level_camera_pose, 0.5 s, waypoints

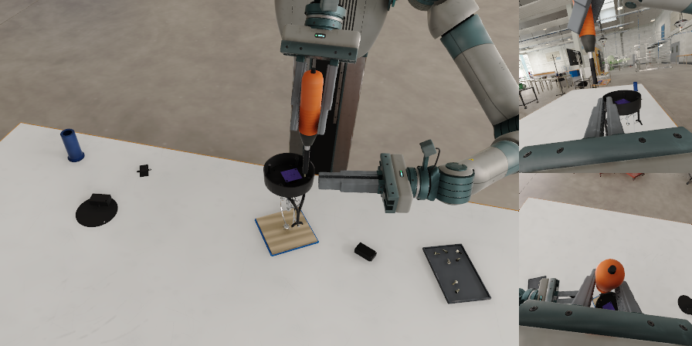R 83 485 640, -14 82 -56, -97 0 25, 36. L 130 647 668, -100 4 8, 8 0 100, 7. Base. Camera 1626, 0 68 73, 100 1 0
R521621410486582444403500525036 L532662417400504508508500600007 B500500500

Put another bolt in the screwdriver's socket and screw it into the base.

R513635415485582444404501527026 L528662428400504508508500600000 B501500500
